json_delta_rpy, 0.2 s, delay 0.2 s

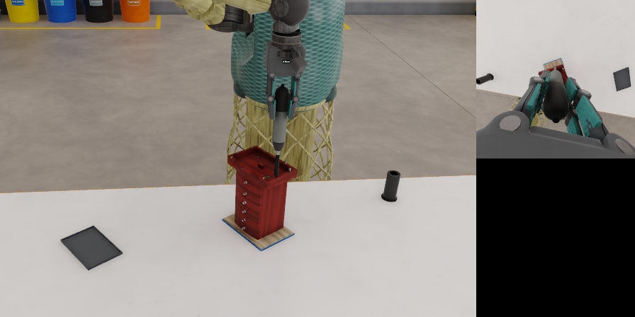R 738 -43 390, 1 0 -100, 10 -100 0, 30. Base. Camera 1823 -93 854, -87 -4 -49, -6 100 3

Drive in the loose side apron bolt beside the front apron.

{"arm": {"position": {"x": 0.2, "y": -0.7, "z": -1.1}, "grip": 0.00}}
